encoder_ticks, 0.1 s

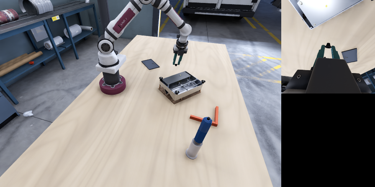R joints -26 38 94 5 56 73, 373 252 107, -8 24 -97, -97 -26 1, 22. Camera 400 -648 591, -23 71 -66, 95 30 0
1750,2483,3114,2105,2685,2881,22

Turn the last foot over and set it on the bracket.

1838,2514,3072,2219,2755,2674,17
